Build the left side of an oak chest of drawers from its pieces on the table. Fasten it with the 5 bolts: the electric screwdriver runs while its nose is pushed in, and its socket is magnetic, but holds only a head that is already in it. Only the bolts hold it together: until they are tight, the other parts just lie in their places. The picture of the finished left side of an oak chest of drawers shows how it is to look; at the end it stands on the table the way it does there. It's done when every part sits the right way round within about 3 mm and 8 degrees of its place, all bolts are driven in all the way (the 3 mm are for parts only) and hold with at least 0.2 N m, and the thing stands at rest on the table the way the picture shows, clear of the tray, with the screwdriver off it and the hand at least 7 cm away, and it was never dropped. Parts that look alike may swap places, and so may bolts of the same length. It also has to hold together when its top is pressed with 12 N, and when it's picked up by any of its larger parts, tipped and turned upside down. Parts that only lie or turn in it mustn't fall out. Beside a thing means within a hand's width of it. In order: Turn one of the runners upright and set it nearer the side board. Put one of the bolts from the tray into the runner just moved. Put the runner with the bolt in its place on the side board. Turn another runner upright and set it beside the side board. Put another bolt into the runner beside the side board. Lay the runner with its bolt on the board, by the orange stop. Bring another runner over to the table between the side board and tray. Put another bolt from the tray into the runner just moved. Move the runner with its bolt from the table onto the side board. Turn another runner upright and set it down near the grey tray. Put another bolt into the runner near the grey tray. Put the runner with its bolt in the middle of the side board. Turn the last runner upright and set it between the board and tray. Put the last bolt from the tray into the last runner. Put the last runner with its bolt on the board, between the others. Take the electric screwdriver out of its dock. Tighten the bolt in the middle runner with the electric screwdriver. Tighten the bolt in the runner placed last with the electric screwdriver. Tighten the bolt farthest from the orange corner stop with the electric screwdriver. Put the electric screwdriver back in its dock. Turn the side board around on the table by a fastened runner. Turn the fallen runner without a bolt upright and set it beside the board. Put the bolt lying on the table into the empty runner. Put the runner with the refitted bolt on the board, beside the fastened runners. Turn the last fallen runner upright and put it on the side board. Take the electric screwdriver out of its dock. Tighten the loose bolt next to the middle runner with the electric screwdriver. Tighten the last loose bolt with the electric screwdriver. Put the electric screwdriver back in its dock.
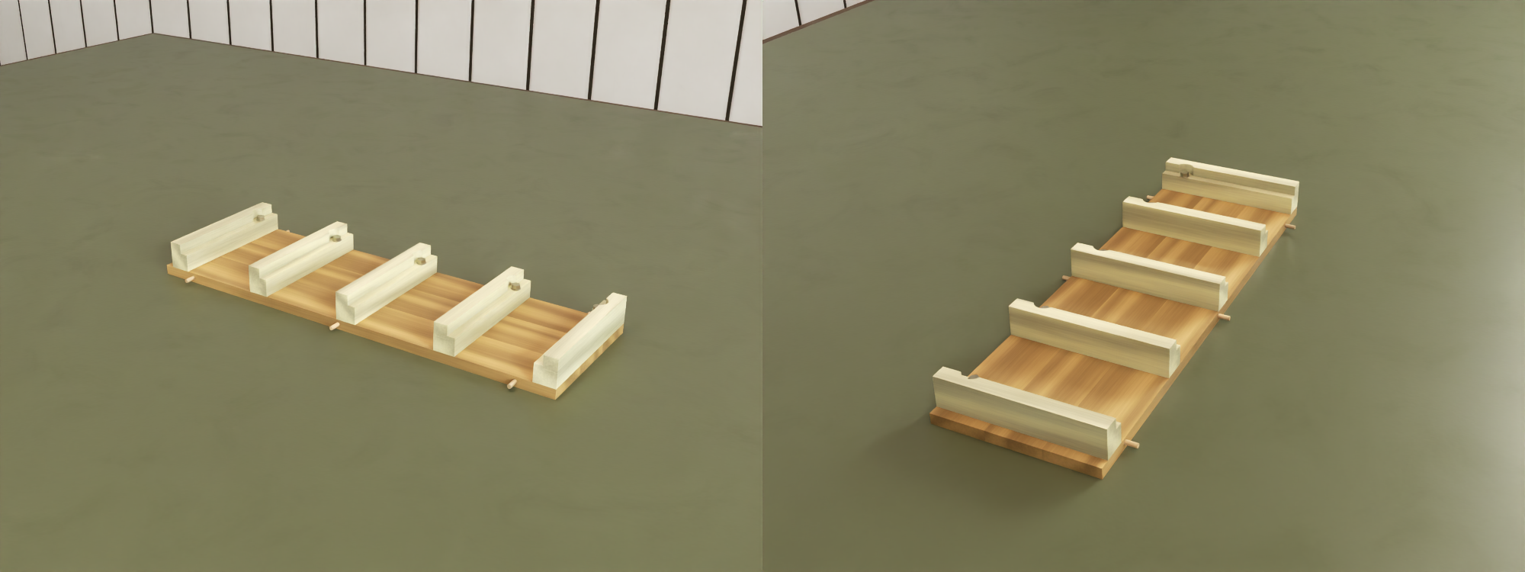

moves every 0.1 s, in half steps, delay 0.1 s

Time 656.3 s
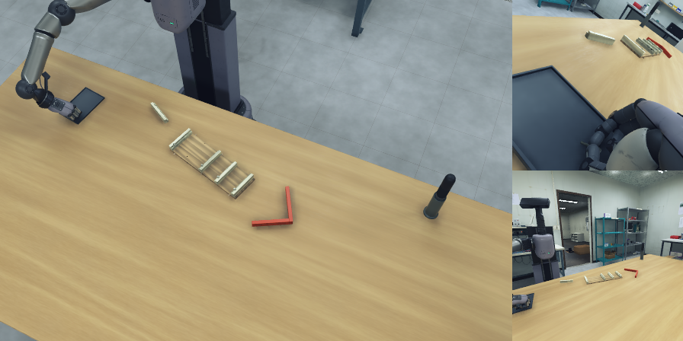C557 R325887562513596525593498463000t514532591i516543592m505537561r491534555e325816620

Rt500501499m500500498
hold
hold
Rt501502499m500500499
Rr500501499
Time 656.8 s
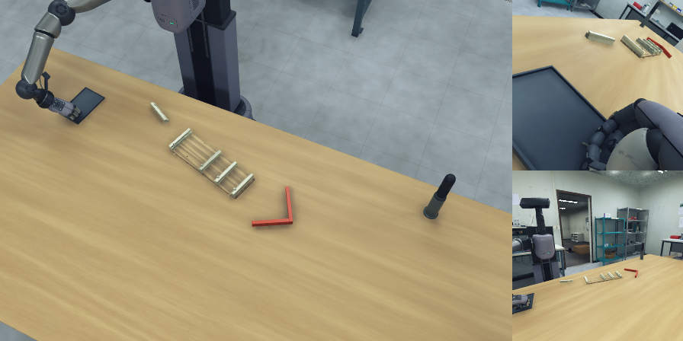C557 R325887562513596525593498463000t514532590i516543592m505537560r491534553e325815620

hold
hold
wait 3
R502498501
R502488501
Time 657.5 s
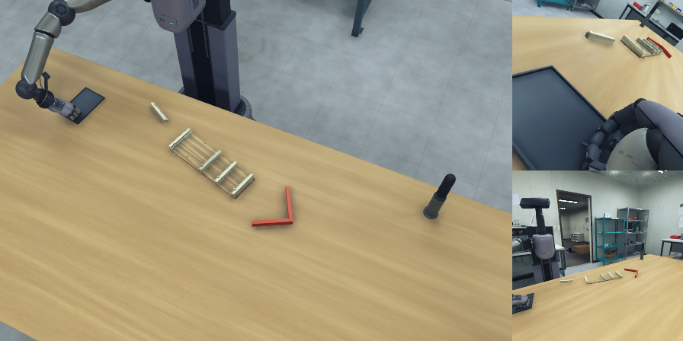C557 R325887562513596526593498463000t515532590i516543592m505537559r491535552e325815620

R502474501
R494458501492502507500
R486446505483506512500
R470440507469510522500
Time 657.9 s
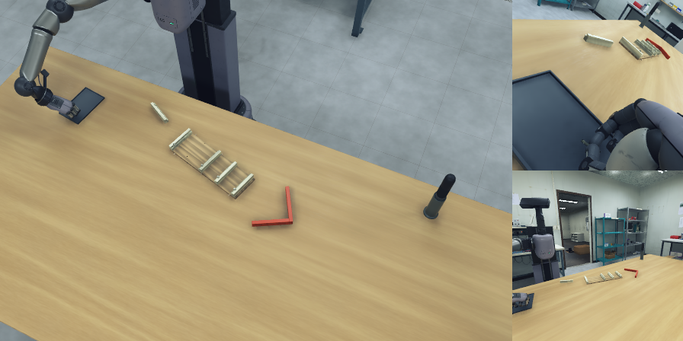C557 R323881562509598520592500461000t515532590i516543592m505537559r491535552e323811623

R454442511458514529500
R442448511449516534500
R434454511446518539500
R427462510445518544500
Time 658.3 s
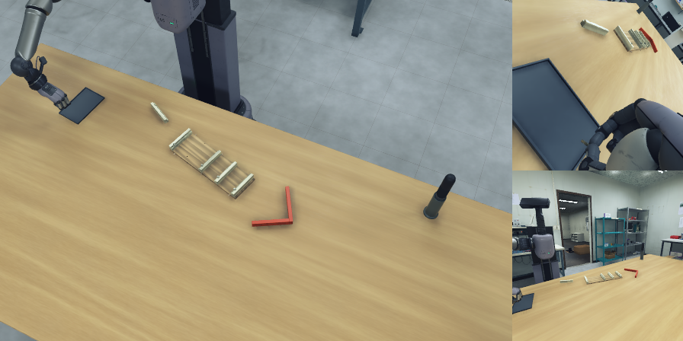C557 R312872563490599493588506452000t515532590i516543592m505537559r491535552e316801640

R426468509445520546500
R424476508447520548500
R425480506447518548500
R425486506450518550500
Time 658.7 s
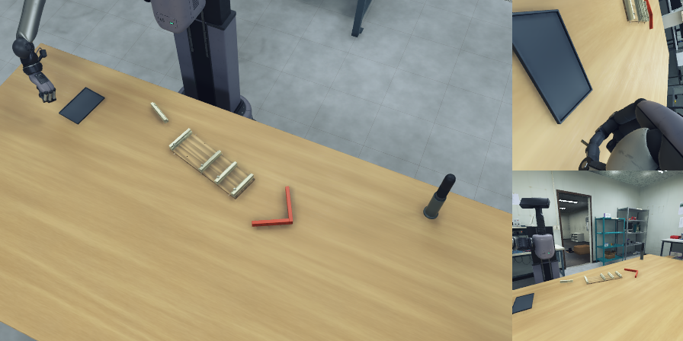C557 R300868563466589470580511441000t515532590i516543592m505537559r491535552e313799656

R429492504453518550500e498512563
R440498503458516546500
R456504499463512540500e506472505
R477508498474508528500
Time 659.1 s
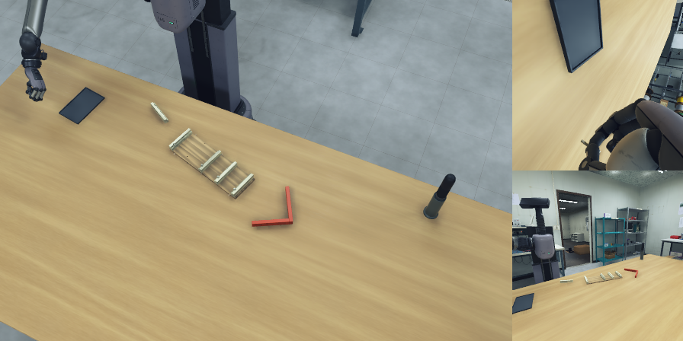C557 R288866564439565455570516430000t515532590i516543592m505537559r491535552e313800663

R484506501483506520500e526410432
R489500504489504514500
R491496506493504510500
hold
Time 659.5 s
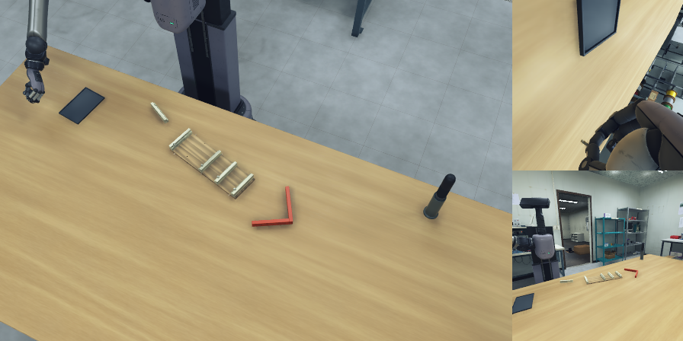C557 R286867564434558452567516428000t515533590i516543592m505537559r491535552e317787654

hold
R500500500
Rt499501499
hold
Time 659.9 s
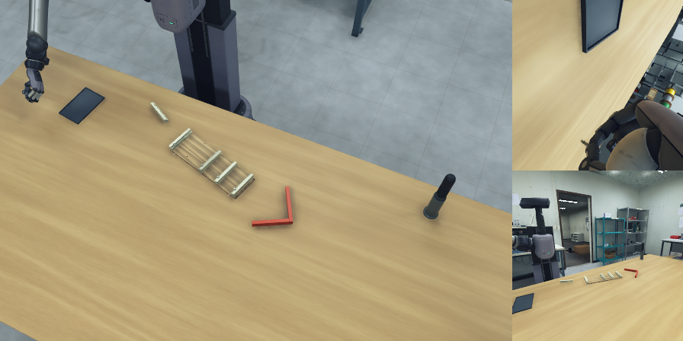C557 R285867564433557452566516427000t515533590i516543592m505537559r491535552e318786653

hold
hold
B499502500
B496508500
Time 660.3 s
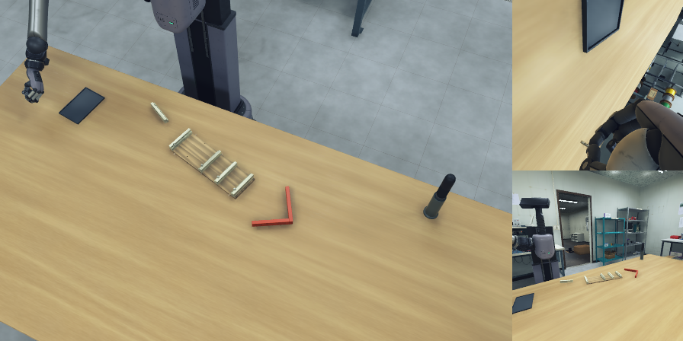C557 R285867564433557452566516427000t514532590i516543592m505537559r491535552e318786652

B491516500
R507494500 B487524500
B483531500
Rt501501500 B479538500
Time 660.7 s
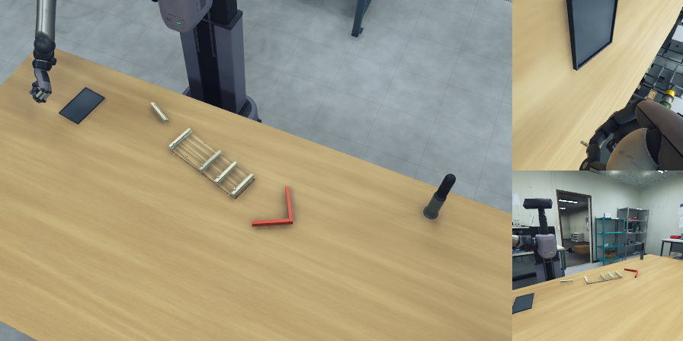C557 R299867565433557452566516427000t514532590i516543592m505537559r491535552e329786653

B475544500
B473550500
B471554500
B469557500
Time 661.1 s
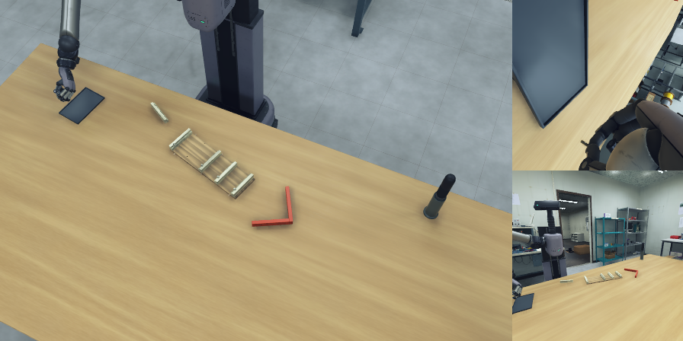C557 R324867566433557452566516427000t515532590i516543592m505537559r491535552e353786654

B467559500
B467561500
B467561500
B467561500
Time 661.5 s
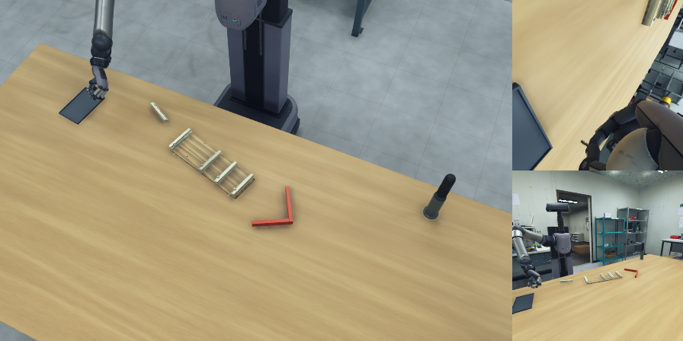C557 R350867567433557452566516427000t515532590i516543592m505537559r491535552e383786655

B468559500
B469555500
B471551500
B474547500
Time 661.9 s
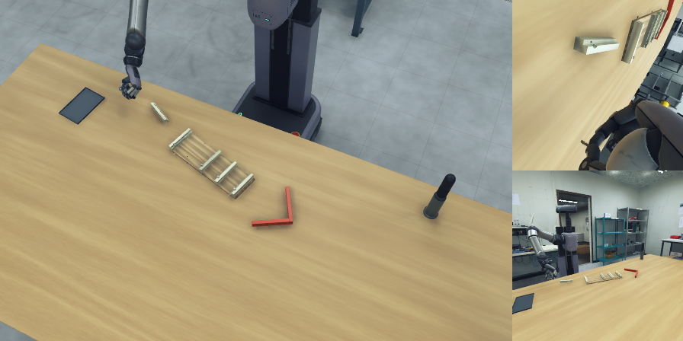C557 R378867568433557452566516427000t515532590i516543592m505537559r491535552e410786657

B478541500
B482534500
B485528500
B489520500
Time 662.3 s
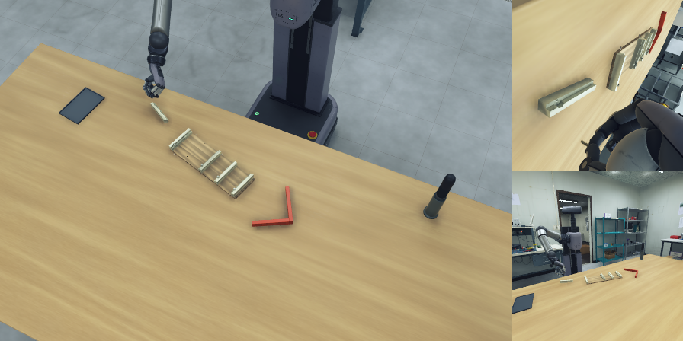C557 R396867569433557452566516427000t515532590i516543592m505537559r491535552e428786657

B493512500
hold
hold
hold
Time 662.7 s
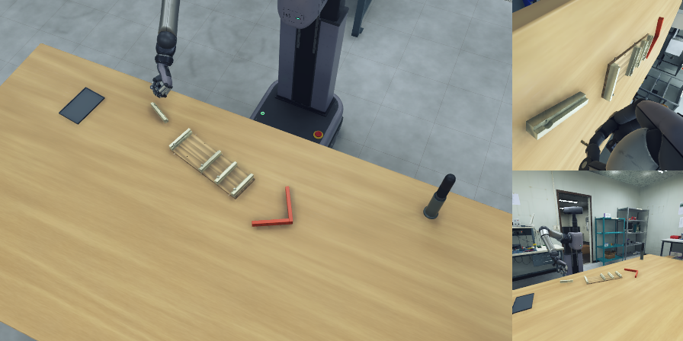C557 R399867569433557452566516427000t515532590i516543592m505537559r491535552e432786657

hold
hold
hold
hold
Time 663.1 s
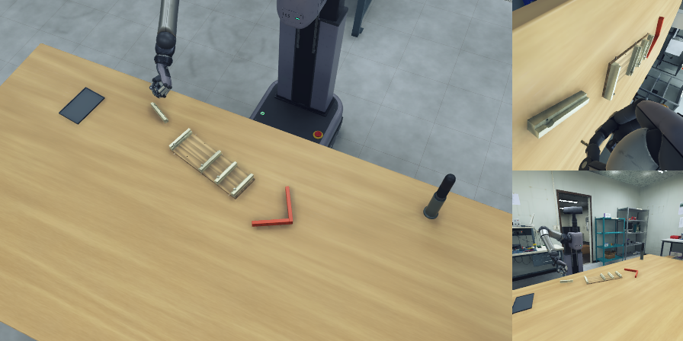C557 R399867569433557452566516427000t515532590i516543592m505537559r491535552e432786657

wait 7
R503500500
R503510500
R504520501
R504530501
R504532501
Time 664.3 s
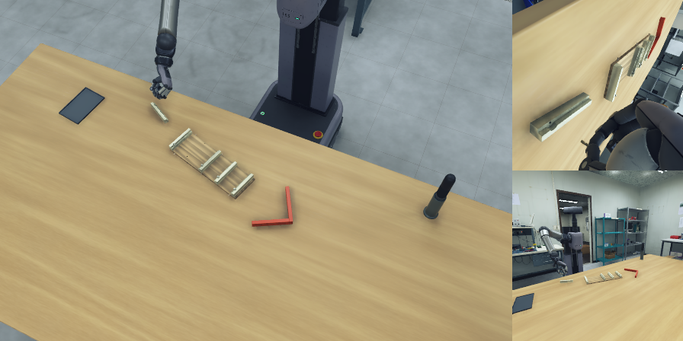C557 R400869569433557452566516427000t515532590i516543592m505537559r491535552e431787655

R506528499
R506522499
R504514498
hold
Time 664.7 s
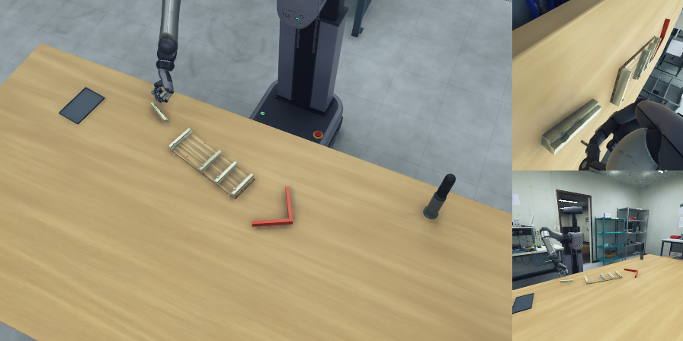C557 R400874569433557452566516427000t515532590i516543592m505537559r491535552e431789653

hold
hold
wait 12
R503502502494500501500
R504510505485500504500
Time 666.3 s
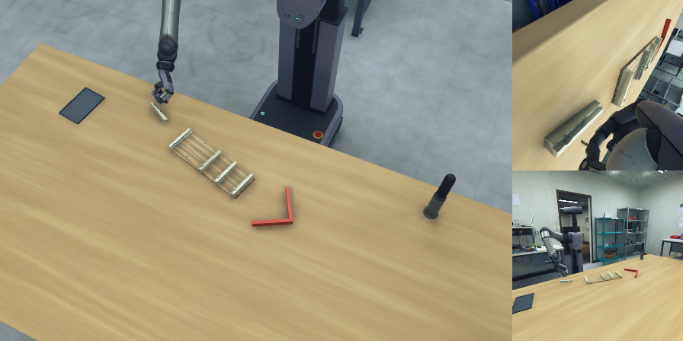C557 R400874569433557452566516427000t515532590i516543592m505537559r491535552e431789652

R504518508476498505500
R501522506471498506500
R499522504471498506500t499502499
R499520504474498505500
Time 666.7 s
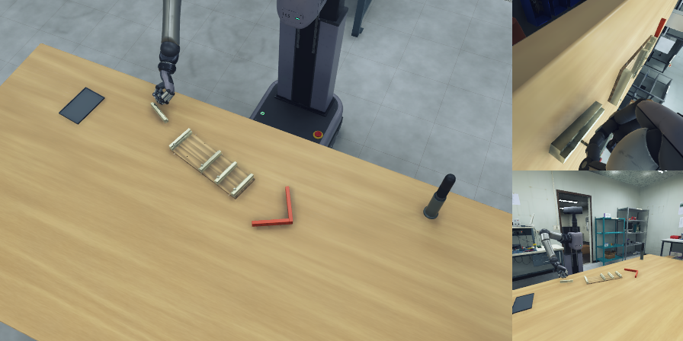C557 R400877569432548444566507426000t515532590i516543592m505537559r491535552e429795654

R500514503481498506500
R499508502486500505500t500501500
R498504499
R498502499
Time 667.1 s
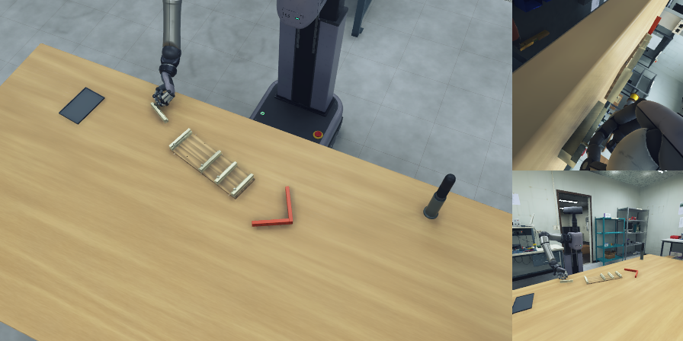C557 R399879570431541440567502425000t514533590i516543592m505537559r491535552e428799654

R500502497
R500502497
hold
hold
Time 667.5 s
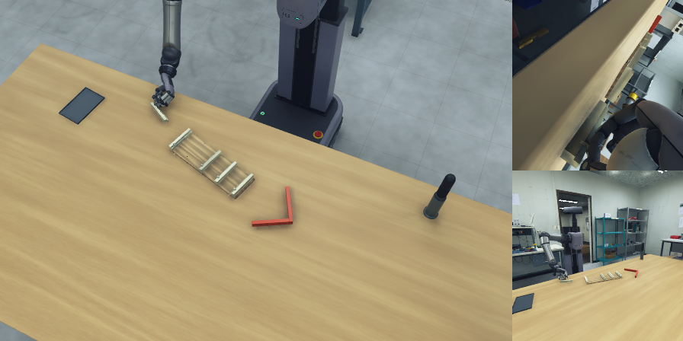C557 R399880569431540440567502425000t514533590i516543592m505537559r491535552e428800653

Rt501501499
hold
hold
hold
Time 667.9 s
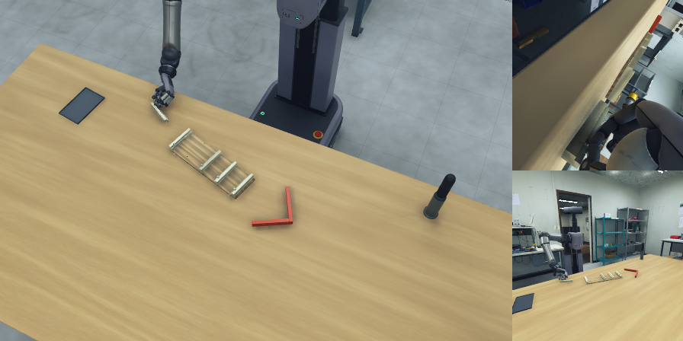C557 R399880569431540440567502425000t515533590i516543592m505537559r491535552e428800653

hold
hold
R500498500
hold
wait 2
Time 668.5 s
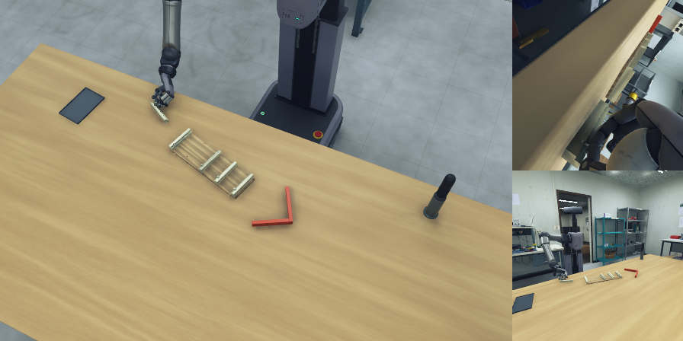C557 R399880569431540440567502425000t515532590i516543592m505537559r491535552e428800653

hold
hold
hold
R503498500498500499500
